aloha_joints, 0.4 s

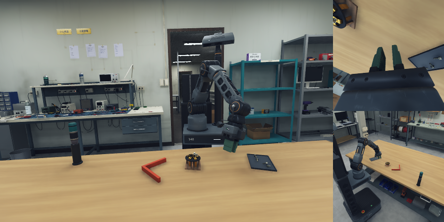R joints -22 31 102 -25 46 -2, 521 121 77, 17 -26 -95, -63 72 -30, 20. Torso joints 405. Base. Camera 1251 -54 369, -98 -14 -15, -14 99 -4
[-0.377, 0.537, 1.787, -0.438, 0.797, -0.035, 0.21, 0.405, 0.000, 0.000, 0.000]

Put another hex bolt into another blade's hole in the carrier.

[-0.439, 0.492, 1.871, -0.506, 0.649, 0.356, 0.21, 0.405, 0.000, 0.000, 0.000]
